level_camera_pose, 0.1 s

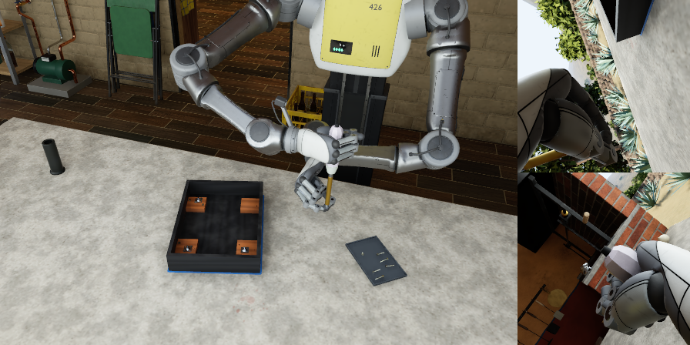R 239 527 864, 95 -4 30, 30 -4 -95, 0, tips 23 66 114, 22 45 69, 6 44 69, -10 40 64. L 173 728 836, 50 33 -80, 84 5 55, 0, tips 19 -46 122, 20 -55 123, 7 -48 70, -11 -46 63. Base. Camera 863, 0 59 81, 100 0 0
R560632466595496530530496405000t500500500i500500500m500500500r500500500 L543682459550533420584505555000t500500500i500500500m500500500r500500500 B500500500

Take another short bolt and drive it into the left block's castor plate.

R560632466595497530530496405000t501503498i501506493m500504496r499507493 L541681462550533420584505555001t502481490i504517489m500500501r500500501
